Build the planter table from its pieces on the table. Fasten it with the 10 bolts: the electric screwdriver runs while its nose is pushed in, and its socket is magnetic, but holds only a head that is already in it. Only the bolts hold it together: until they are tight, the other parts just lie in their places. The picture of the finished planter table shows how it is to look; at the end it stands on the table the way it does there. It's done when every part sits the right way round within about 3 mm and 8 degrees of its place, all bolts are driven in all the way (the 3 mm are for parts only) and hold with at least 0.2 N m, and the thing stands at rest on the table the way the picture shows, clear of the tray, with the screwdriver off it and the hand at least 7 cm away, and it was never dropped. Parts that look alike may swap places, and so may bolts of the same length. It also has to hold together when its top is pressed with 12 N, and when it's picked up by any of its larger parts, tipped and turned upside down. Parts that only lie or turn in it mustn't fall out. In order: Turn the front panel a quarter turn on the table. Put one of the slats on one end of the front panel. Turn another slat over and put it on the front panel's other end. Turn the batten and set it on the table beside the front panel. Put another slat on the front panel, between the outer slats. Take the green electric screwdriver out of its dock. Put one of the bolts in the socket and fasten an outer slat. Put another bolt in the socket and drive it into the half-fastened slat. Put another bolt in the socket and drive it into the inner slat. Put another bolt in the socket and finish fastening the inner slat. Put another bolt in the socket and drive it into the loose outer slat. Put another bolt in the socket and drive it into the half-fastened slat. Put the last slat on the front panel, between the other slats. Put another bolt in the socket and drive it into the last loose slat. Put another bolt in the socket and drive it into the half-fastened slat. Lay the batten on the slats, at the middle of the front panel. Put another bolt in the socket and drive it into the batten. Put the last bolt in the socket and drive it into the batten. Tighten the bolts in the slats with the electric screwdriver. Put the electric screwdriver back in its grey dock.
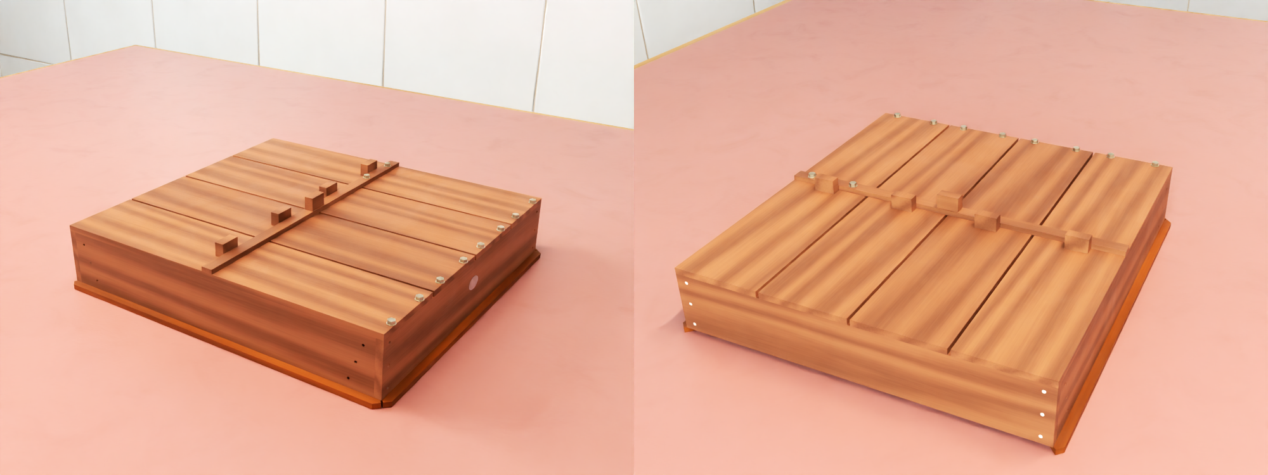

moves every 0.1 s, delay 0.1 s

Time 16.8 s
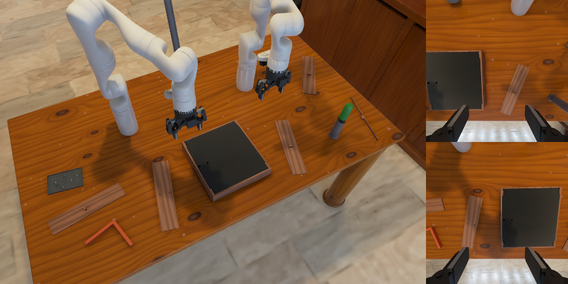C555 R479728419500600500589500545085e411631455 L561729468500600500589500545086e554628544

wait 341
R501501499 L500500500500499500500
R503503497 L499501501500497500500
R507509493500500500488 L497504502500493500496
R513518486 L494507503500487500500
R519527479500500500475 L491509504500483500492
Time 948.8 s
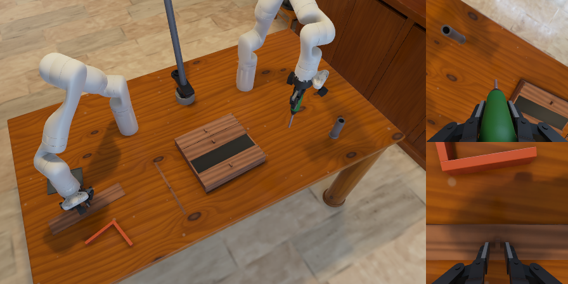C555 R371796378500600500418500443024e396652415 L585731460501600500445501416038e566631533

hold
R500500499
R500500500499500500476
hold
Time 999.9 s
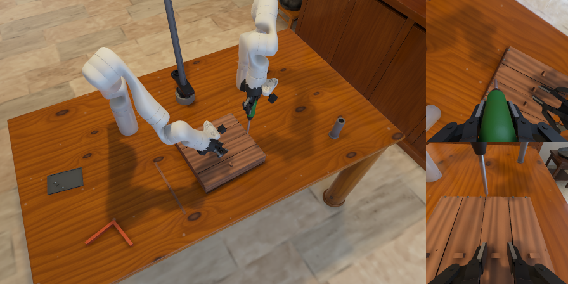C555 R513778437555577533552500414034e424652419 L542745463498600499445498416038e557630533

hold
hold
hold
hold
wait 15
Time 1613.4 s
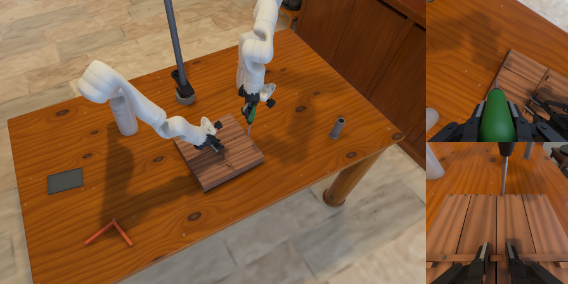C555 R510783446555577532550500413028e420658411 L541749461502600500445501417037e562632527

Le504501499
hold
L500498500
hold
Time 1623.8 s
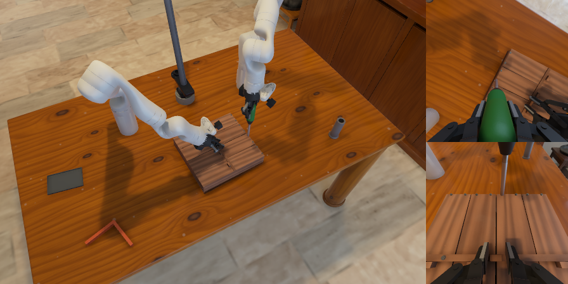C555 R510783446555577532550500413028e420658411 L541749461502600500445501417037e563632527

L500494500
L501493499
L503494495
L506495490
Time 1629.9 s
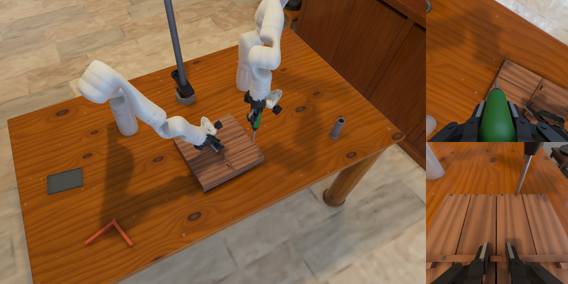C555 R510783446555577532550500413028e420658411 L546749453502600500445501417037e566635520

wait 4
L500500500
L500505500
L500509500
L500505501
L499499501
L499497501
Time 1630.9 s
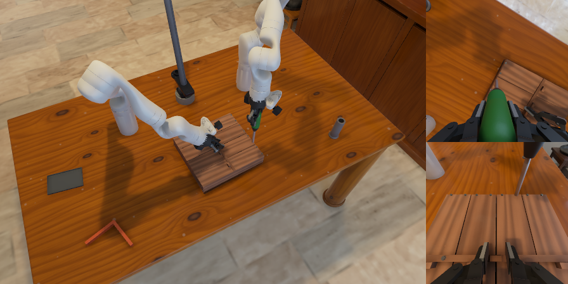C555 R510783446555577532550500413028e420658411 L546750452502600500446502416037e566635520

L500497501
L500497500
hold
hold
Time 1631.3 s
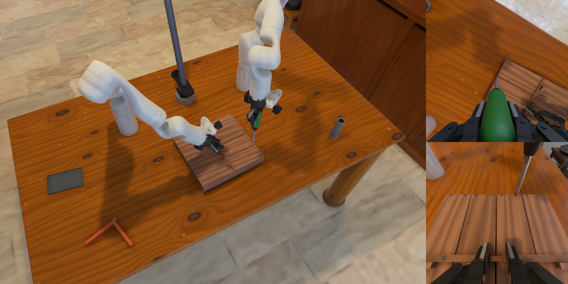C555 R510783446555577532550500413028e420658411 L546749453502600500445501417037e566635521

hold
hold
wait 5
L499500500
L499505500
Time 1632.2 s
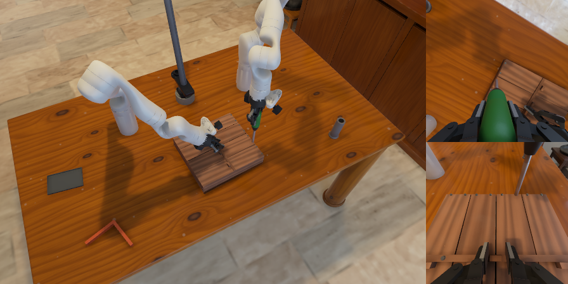C555 R510783446555577532550500413028e420658411 L546749453502600500445501417037e566635520

L499509500
L500505500
L500498501
L500497501
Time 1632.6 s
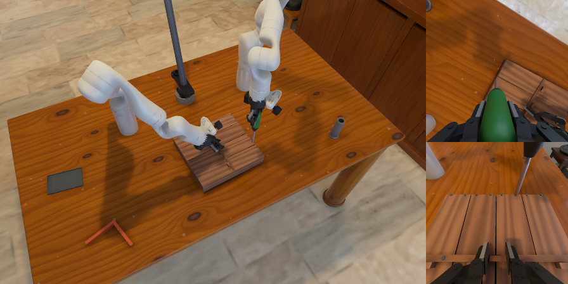C555 R510783446555577532550500413028e420658411 L546749452503600501446502416037e565635520

L500497501
hold
hold
hold
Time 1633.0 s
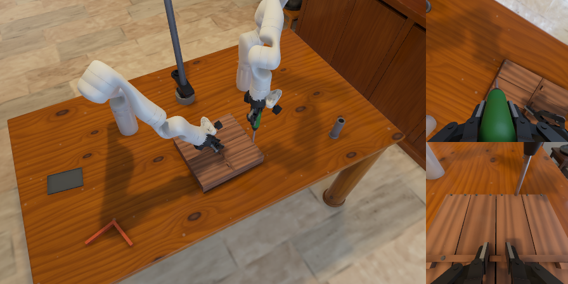C555 R510783446555577532550500413028e420658411 L546749453502600500445501417037e565635521

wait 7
L499500500
L499506500
L499509500
L500504500
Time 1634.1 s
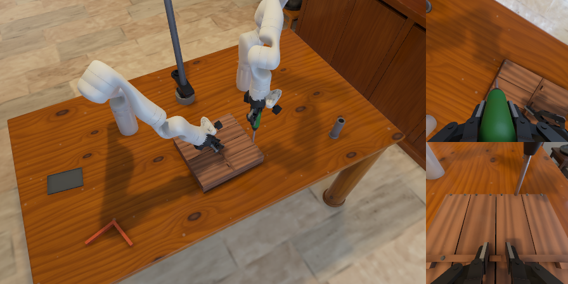C555 R510783446555577532550500413028e420658411 L546749453503600500445502417037e565635520

L500498500e505500501
L501497501
L501497500
hold
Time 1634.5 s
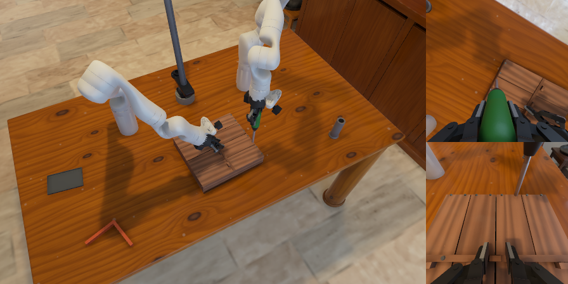C555 R510783446555577532550500413028e420658411 L546749453502600500445502417037e566635520

hold
hold
L500498500
hold
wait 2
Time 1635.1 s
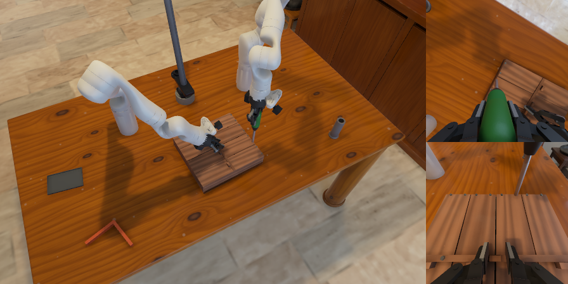C555 R510783446555577532550500413028e420658411 L546749453502600500445501417037e566635520

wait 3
L500502500
L500508500
hold
L501501500
L501498501
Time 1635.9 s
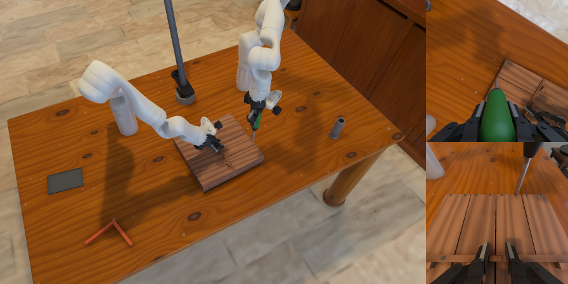C555 R510783446555577532550500413028e420658411 L546750453502600501446502416037e566636520

L500497501
L500497500
hold
hold
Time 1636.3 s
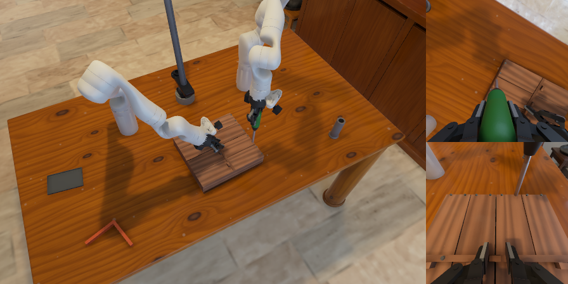C555 R510783446555577532550500413028e420658411 L546749453502600500445501417037e566635520

hold
L500498500
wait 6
L500503500
L500509500
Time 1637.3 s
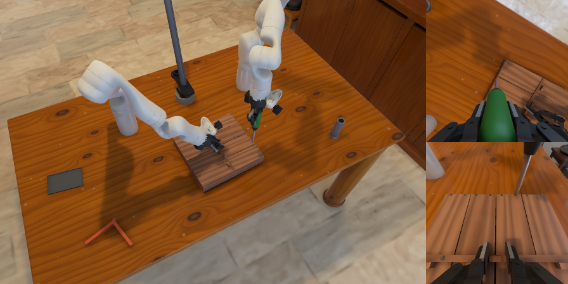C555 R510783446555577532550500413028e420658411 L546749453502600500445501417037e566635520

L500507500
L500501500
L500499500
L501498500
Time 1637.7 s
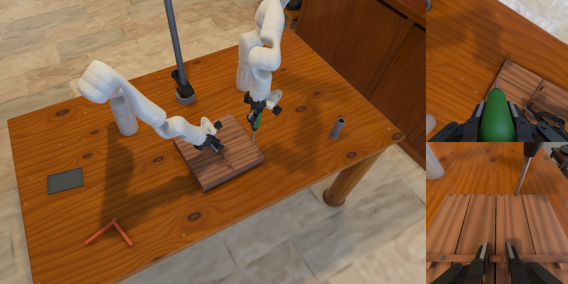C555 R510783446555577532550500413028e420658411 L546749452502600501446502416037e566635520

L501498500
hold
hold
hold
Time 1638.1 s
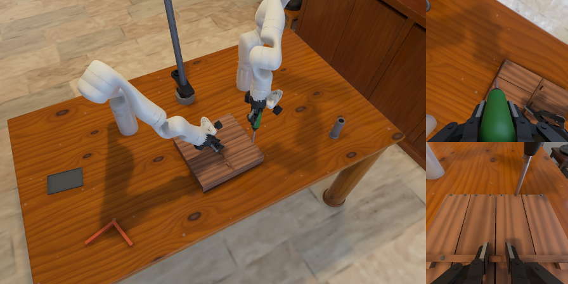C555 R510783446555577532550500413028e420658411 L546749453502600501445501417037e566635520

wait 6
L500501500
L500506500
L500510500
L500505500
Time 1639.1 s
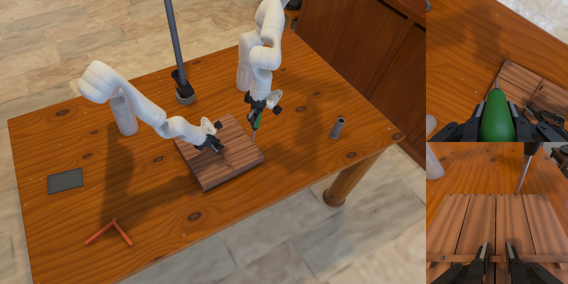C555 R510783446555577532550500413028e420658411 L546749453502600501445502417037e566635520

L500500500
L500497500
L500497500
L500496500
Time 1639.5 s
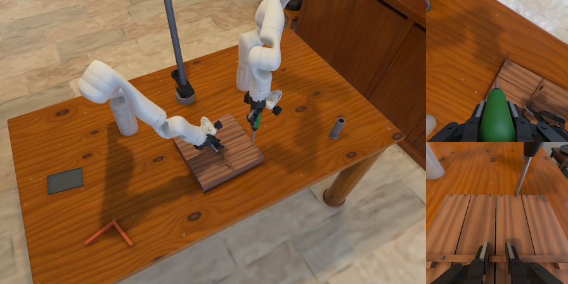C555 R510783446555577532550500413028e420658411 L546749452502600501445502417037e566635520

hold
hold
hold
hold
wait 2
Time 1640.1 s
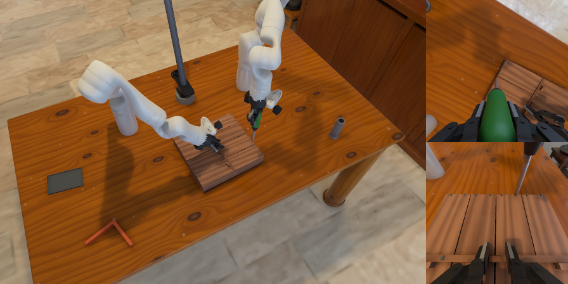C555 R510783446555577532550500413028e420658411 L546749453502600501445501417037e566635520

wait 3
L500501500
L500506500
L500509500
L500505500
L500500500
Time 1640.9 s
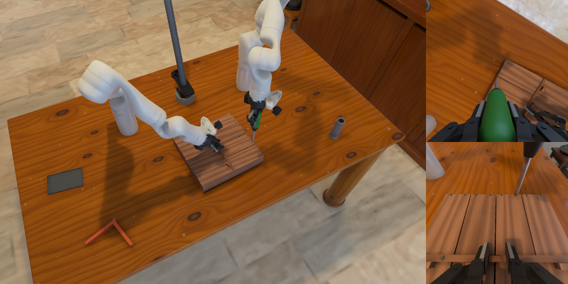C555 R510783446555577532550500413028e420658411 L546750452502600501445502416037e566636519

L500498501
L500497501
hold
hold
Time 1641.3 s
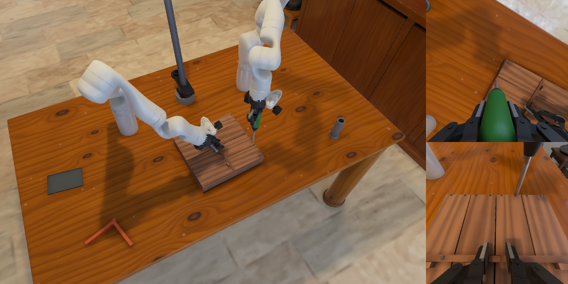C555 R510783446555577532550500413028e420658411 L546749453502600500445501417037e566635520

hold
hold
hold
hold
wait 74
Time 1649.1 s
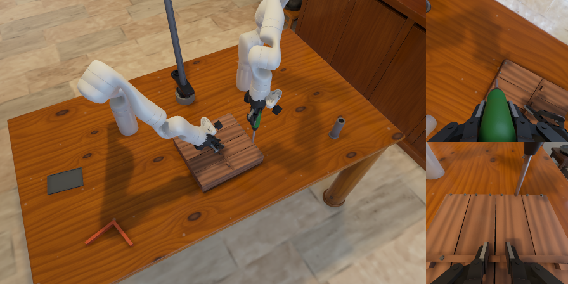C555 R510783446555577532550500413028e420658411 L546749453502600500445501417037e566635520

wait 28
R498500500
R496500500
R496500500
R497500501
L500498500
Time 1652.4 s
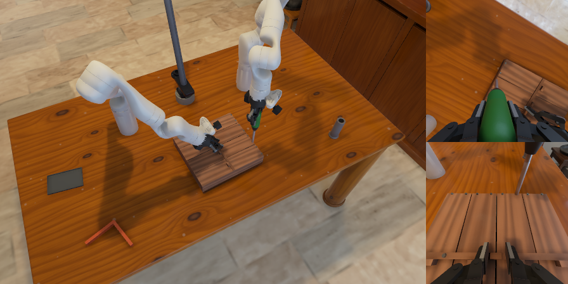C555 R508783447555577532550500413028e419658411 L546749453502600500445501417037e566635520

L500497500
L500495500
L500493500
L501492498
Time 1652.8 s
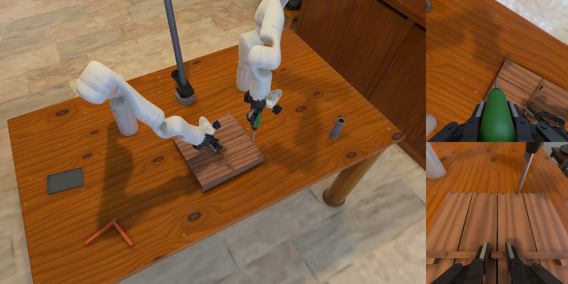C555 R508783447555577532550500413028e419658411 L546748453502600500445501417037e566635521

L503494495
L507497489
L509501485
L507503487
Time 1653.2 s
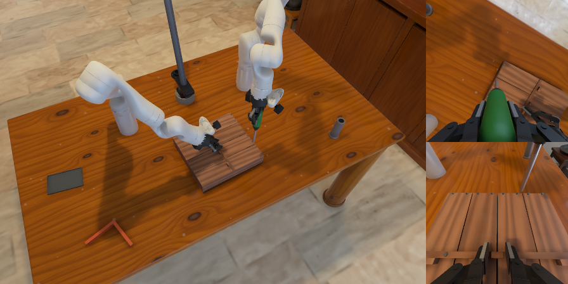C555 R508783447555577532550500413028e419658411 L548746450502600500445501417037e566635520

L504503491
L502502495
L501502498
hold
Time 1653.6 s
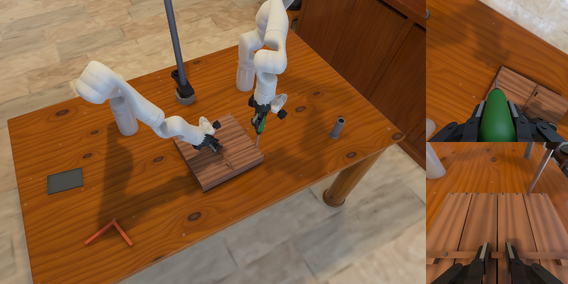C555 R508783447555577532550500413028e419658411 L550748446502600501445502417037e568637516

hold
hold
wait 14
L500500500
L500501500
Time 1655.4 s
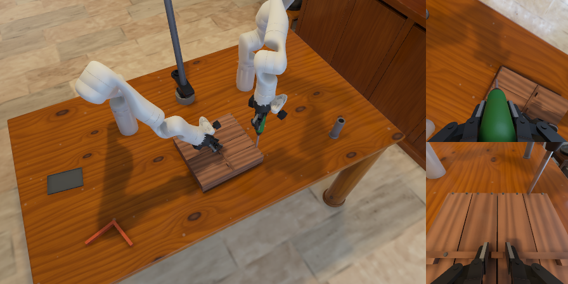C555 R508783447555577532550500413028e419658411 L550748446502600500445501417037e568637516

L500502500
L500504500
L499510499e505503495
hold
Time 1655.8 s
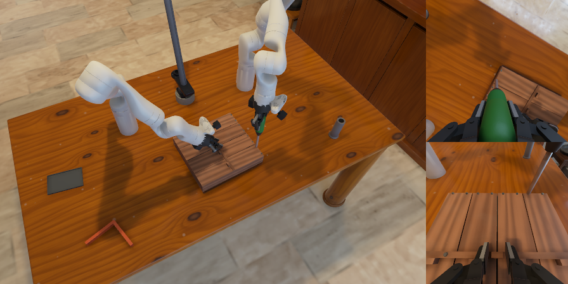C555 R508783447555577532550500413028e419658411 L550748446502600500445501417037e568638515

L500502501
L501499501
L500499500
L499499500
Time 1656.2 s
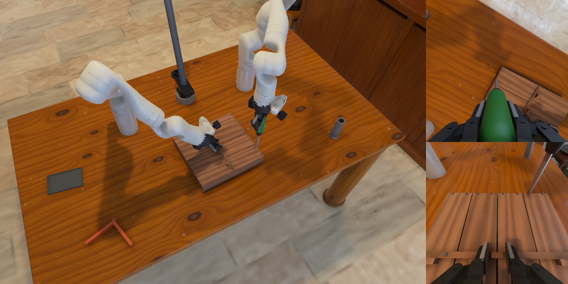C555 R508783447555577532550500413028e419658411 L550749446502600500445502417037e568638515

hold
hold
hold
hold
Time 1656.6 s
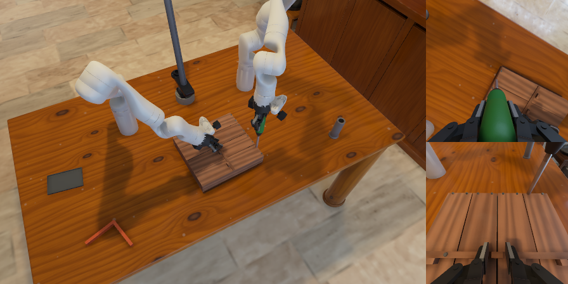C555 R508783447555577532550500413028e419658411 L550749446503600500445502417037e568638515

hold
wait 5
L499503500
L499509500
L499508500
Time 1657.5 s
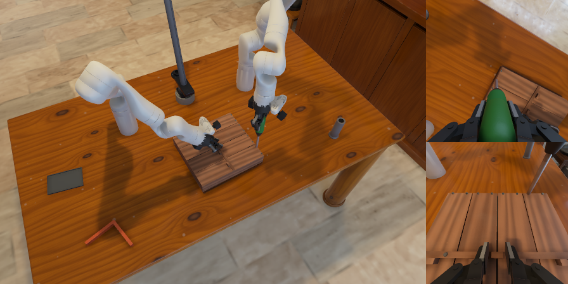C555 R508783447555577532550500413028e419658411 L550749446503600500445502417037e568638515

L499501500
L499498501
L500498501
L500498501
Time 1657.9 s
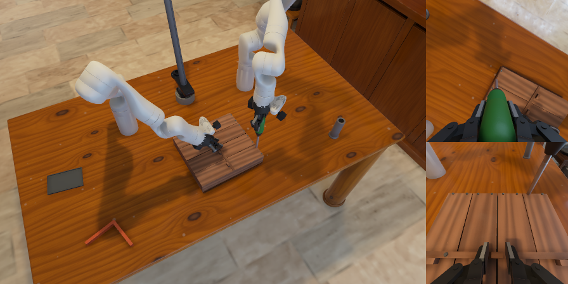C555 R508783447555577532550500413028e419658411 L549749446503600500445502417037e568638515

hold
hold
hold
hold
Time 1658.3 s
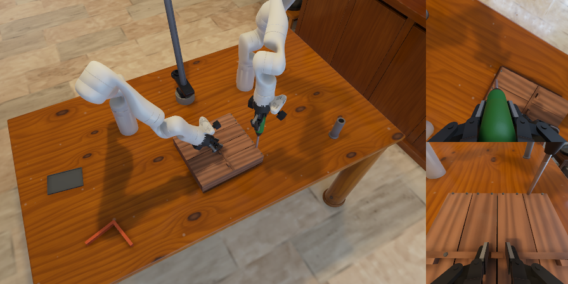C555 R508783447555577532550500413028e419658411 L550749446503600500445501417037e568638515

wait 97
L500499500
L500498500
L500496500
L499494500
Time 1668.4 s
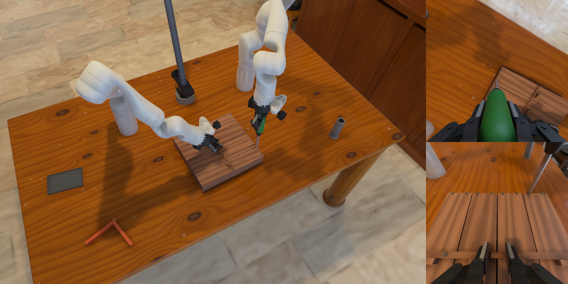C555 R508783447555577532550500413028e419658411 L550749446503600500445501417037e568638515

L501492497
L503491493
L507494489
L510499484
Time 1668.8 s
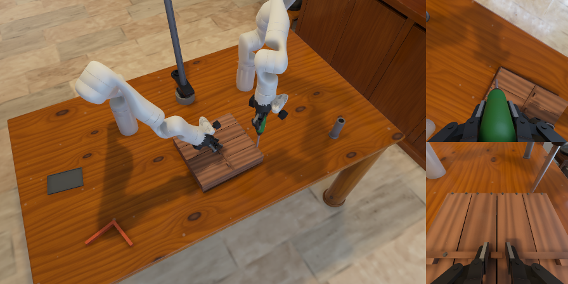C555 R508783447555577532550500413028e419658411 L550746444502600500445501417037e568638515

L511501482
L509502486
L506503491
L502503496
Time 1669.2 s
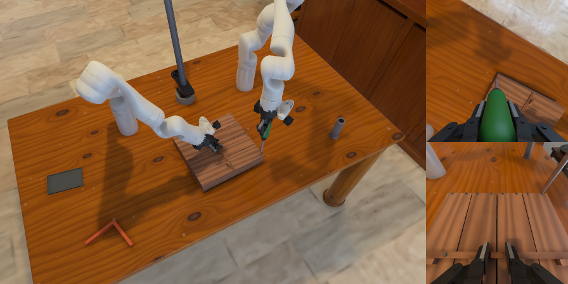C555 R508783447555577532550500413028e419658411 L554747438502600501445502417037e570641510

L500502499
hold
hold
hold
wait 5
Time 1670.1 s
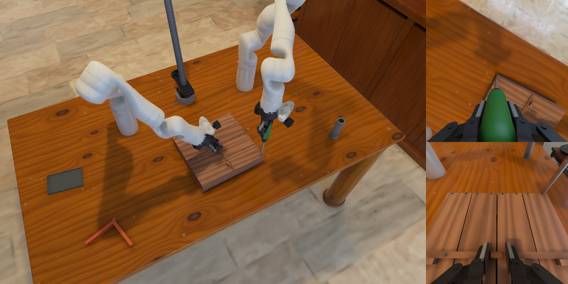C555 R508783447555577532550500413028e419658411 L555748437502600500445501417037e571642509

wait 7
L500500500
L500501500
hold
L500501500
L500504501
L500510501
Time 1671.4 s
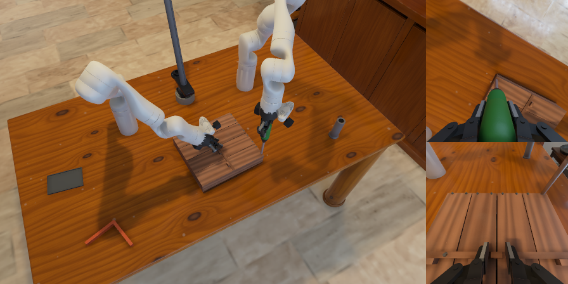C555 R508783447555577532550500413028e419658411 L555748437502600500445501417037e571642509

L500510501
L500503500
L500500500
L500498500
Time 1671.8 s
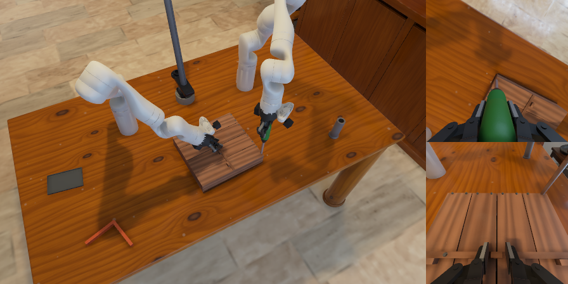C555 R508783447555577532550500413028e419658411 L555749437502600501445502417037e570642508

L499500500
hold
hold
hold
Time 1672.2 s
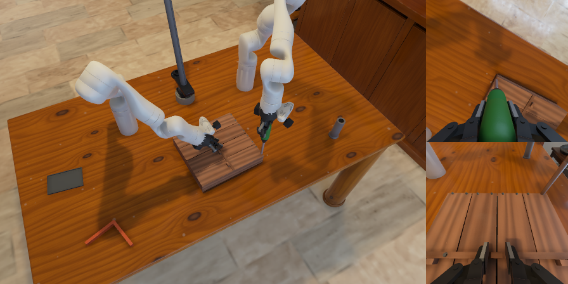C555 R508783447555577532550500413028e419658411 L555749437502600500445502417037e570642508

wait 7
L500503500
L500509500
L500508500
L499501500
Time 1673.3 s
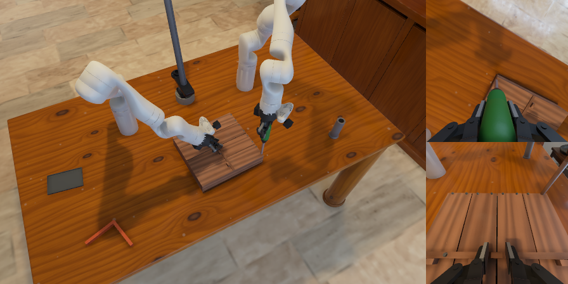C555 R508783447555577532550500413028e419658411 L555750437503600500445502417037e570642508

L500498501
L500497501
L500497500
hold
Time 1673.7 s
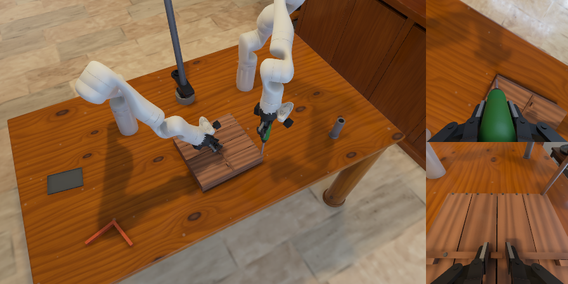C555 R508783447555577532550500413028e419658411 L555749437502600500445501417037e570641509

hold
hold
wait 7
L500505500
L499509500e505503497
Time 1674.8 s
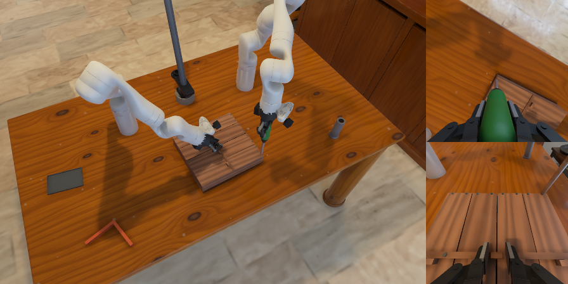C555 R508783447555577532550500413028e419658411 L554749437503600500445502417037e570642509

L500506501
L500499501
L500498501
L500498501
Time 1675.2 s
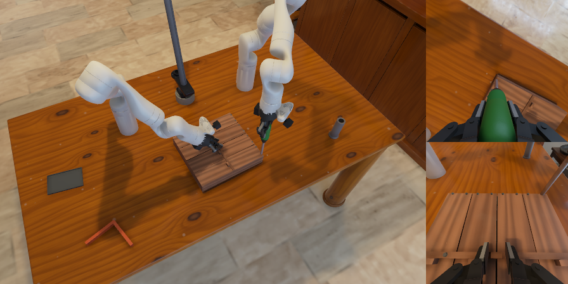C555 R508783447555577532550500413028e419658411 L554749437503600500445502417037e571642508

hold
L500498500
hold
hold
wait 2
